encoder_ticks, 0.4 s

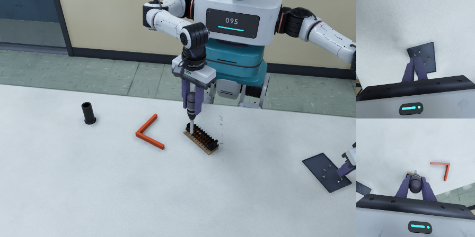R joints 108 2 -87 47 -79 104 -112, 557 -31 247, 0 1 -100, -36 -93 0, 35. L joints 91 53 -104 47 -74 95 27, 489 497 41, -21 -15 -97, 57 -82 0, 10. Torso joints 268. Base. Camera 1307 172 961, -67 -23 -70, -32 95 0
3272,2070,1058,2584,1152,3236,774,35,3088,2654,869,2578,1210,3129,2359,10,268,0,0,2048

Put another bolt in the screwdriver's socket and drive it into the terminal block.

3273,2070,1058,2584,1152,3237,774,26,3063,2656,869,2586,1211,3104,2356,10,268,0,0,2048
